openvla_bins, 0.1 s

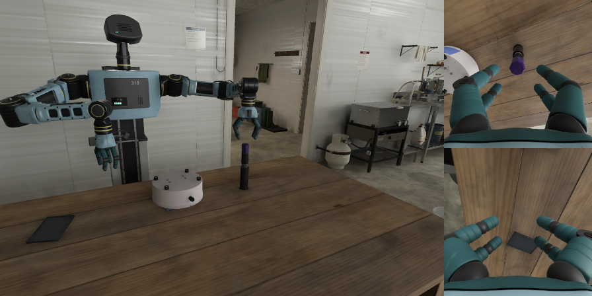R -438 72 1005, -2 95 30, 60 25 -76, 53, tips 19 -35 118, 19 34 117, -19 34 117, -19 -34 117. L 109 -56 1180, -2 96 29, 99 -1 12, 58, tips 18 37 131, 19 -37 132, -19 -36 131, -19 37 131. Base. Camera 1320, 2 -95 -30

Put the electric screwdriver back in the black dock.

128 128 128 128 128 128 136 128 128 128 128 128 128 128 128 128 128 128 128 128 127 128 128 128 128 133 128 128 128 128 128 128 128 128 128 128 128 128 128 128 128
